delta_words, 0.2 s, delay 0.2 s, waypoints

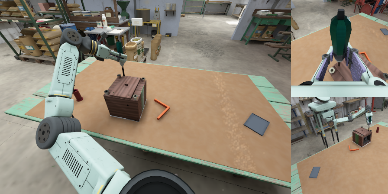R -137 264 616, 70 51 50, 59 -1 -81, 29. Base. Head 14 43. Camera 595, 0 68 73, 100 0 0

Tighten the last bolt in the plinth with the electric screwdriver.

R down 3 tipaway 0 close 29 B500501500 E499500
